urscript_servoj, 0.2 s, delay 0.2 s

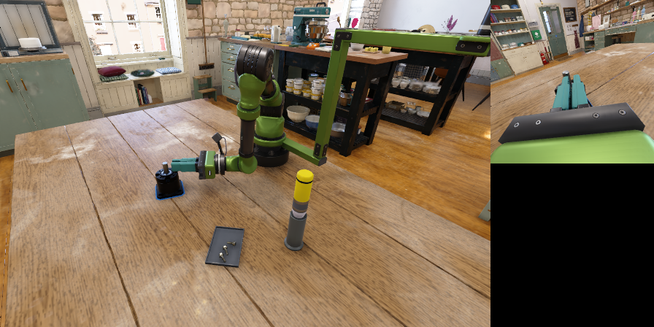R joints -37 50 -8 142 -151 109 -22, 373 -20 88, 83 -56 0, -56 -83 1, 8. Camera 601 621 494, -53 -67 -52, -79 61 1
servoj([-0.6414, 0.8730, -0.1390, 2.4820, -2.6320, 1.9092, -0.3817])
rq_move(233)

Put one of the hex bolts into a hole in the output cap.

servoj([-0.6476, 0.8739, -0.1272, 2.4827, -2.6181, 1.9082, -0.3858])
rq_move(254)
